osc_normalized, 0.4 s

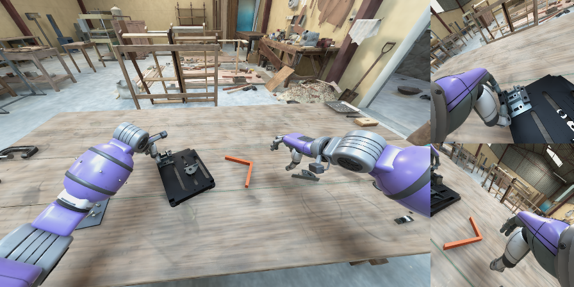R 520 -274 144, 26 5 -97, 93 25 26, 70, tips 15 4 125, 24 89 125, 6 89 126, -10 40 66. L 634 203 69, 4 -15 -99, -91 -42 2, 19, tips 17 -24 107, 17 -71 107, 7 -45 63, -10 -43 56. Base. Head -5 41. Camera 184 -7 516, 75 -7 -65, -9 -100 0

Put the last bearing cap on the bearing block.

[0.000, 0.000, 0.000, 0.000, 0.000, 0.000, -0.46, 0.000, 0.000, 0.000, 0.000, 0.000, 0.000, 0.000, 0.000, 0.000, 0.000, 0.000, 0.000, 0.000, 0.000, 0.000, 0.000, 0.000, 0.000, 0.57, -0.003, 0.053, 0.014, -0.005, -0.042, 0.010, 0.000, 0.000, 0.000, 0.000, 0.000, 0.000, 0.000, 0.000, 0.000, 0.000, 0.000]
